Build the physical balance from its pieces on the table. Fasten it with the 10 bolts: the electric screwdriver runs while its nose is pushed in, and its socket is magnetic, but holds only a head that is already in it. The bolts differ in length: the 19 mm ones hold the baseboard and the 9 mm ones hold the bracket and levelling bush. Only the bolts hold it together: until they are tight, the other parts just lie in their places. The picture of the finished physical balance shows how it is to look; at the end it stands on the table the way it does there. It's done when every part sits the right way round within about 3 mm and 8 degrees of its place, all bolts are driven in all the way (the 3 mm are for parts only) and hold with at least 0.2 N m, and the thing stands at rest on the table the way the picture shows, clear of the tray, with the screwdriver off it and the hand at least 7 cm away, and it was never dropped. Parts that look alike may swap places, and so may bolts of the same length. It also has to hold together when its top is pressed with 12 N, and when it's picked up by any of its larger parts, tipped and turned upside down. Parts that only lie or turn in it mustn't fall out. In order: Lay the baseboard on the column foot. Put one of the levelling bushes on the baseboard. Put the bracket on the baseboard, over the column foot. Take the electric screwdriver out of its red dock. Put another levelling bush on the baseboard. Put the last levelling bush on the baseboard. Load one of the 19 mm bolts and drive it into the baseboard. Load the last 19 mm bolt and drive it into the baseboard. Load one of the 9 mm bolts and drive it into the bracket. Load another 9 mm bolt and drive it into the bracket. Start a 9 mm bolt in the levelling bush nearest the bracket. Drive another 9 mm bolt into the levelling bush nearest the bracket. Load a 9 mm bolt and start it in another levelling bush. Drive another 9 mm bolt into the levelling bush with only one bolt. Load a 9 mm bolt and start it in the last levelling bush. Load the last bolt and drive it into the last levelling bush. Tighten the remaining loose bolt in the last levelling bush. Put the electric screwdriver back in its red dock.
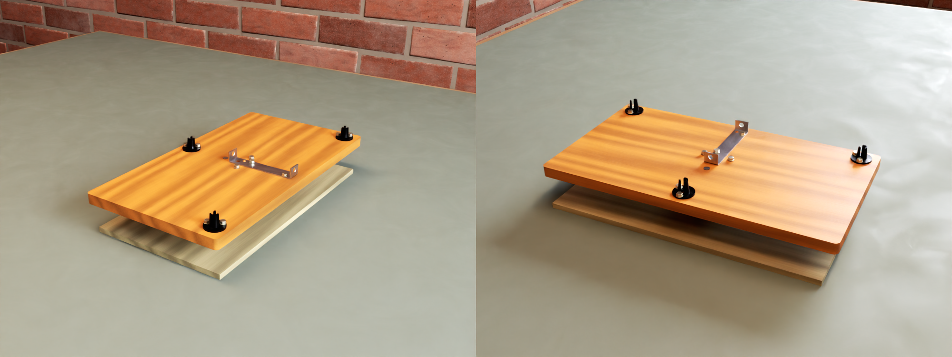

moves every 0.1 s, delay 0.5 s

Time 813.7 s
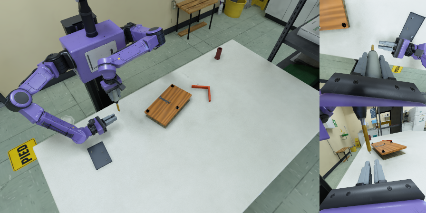C552 R437742421577508564564499423013e340674396 L445703428500600498420499440032e497652489

R494506464482497521500 L544505535
R494506464481498521500 L544505536e524512548
R494506464481498521500 L545505536
R495505463481498520500 L545505537
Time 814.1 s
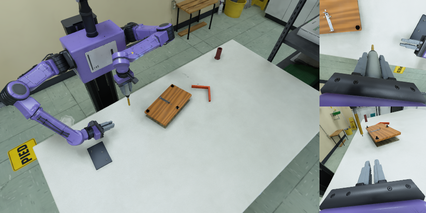C552 R435745409570537561566499425013e342662397 L460705441500600497420498440032e511653502

R495504463481498520500 L546505538
R495504462480498520500 L545505538
R494504462480498521500 L545505537e506518553
R494503464480498520500 L546505536
